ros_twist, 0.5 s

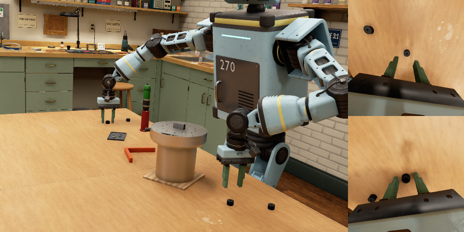R 328 -688 16, 0 0 -100, 97 -25 -1, 40. L 322 318 73, 0 0 -100, 96 -26 -1, 40. Base. Camera 1149 1226 572, -53 -82 -24, -85 52 8

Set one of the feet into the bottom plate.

right_twist: {linear: {x: -0.001, y: 0.001, z: -0.001}, angular: {x: 0.01, y: 0.00, z: 0.00}}
right_gripper: {position: 0.000}
left_twist: {linear: {x: 0.000, y: 0.000, z: 0.000}, angular: {x: 0.00, y: 0.00, z: 0.00}}
left_gripper: {position: 0.040}
cmd_vel: {linear: {x: 0.000, y: 0.000}, angular: {z: 0.000}}
